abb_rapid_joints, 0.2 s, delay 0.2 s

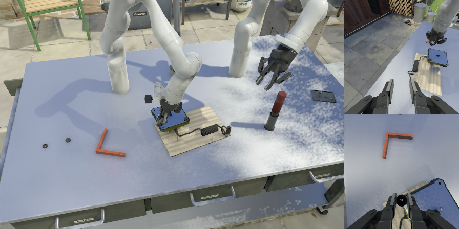R joints 23 36 -13 90 22 71 -149, 463 -179 157, -8 -34 -94, -97 24 -1, 22. L joints -31 10 -19 109 -49 56 99, 502 225 331, 35 -61 -71, -87 -50 0, 33. Camera 1248 -285 1064, -66 13 -74, 19 98 0
T_ROB_R: MoveAbsJ [22.8,36.0,-12.7,90.4,22.4,71.1,-148.5], vmax, fine, tool0;
T_ROB_R: g_MoveTo 21.8;
T_ROB_L: MoveAbsJ [-31.1,10.2,-19.4,109.4,-49.1,56.3,99.3], vmax, fine, tool0;
T_ROB_L: g_MoveTo 33.3;

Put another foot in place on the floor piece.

T_ROB_R: MoveAbsJ [24.6,38.4,-12.4,91.0,21.9,68.8,-151.4], vmax, fine, tool0;
T_ROB_R: g_MoveTo 16.1;
